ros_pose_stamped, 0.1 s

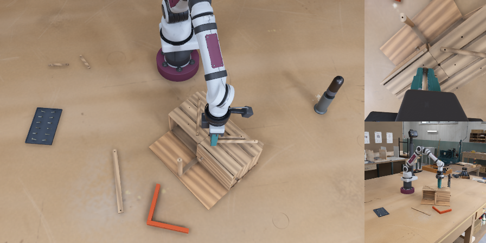R 428 61 156, 0 0 -100, -99 14 0, 10. Camera 879 -82 1090, -49 5 -87, 13 99 -1
pose: {position: {x: 0.4278, y: 0.0610, z: 0.1560}, orientation: {x: -0.654, y: 0.756, z: 0.000, w: 0.002}}
gripper: {position: 0.0099}

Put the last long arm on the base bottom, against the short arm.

pose: {position: {x: 0.4302, y: 0.0545, z: 0.1415}, orientation: {x: -0.649, y: 0.761, z: -0.005, w: 0.000}}
gripper: {position: 0.0070}
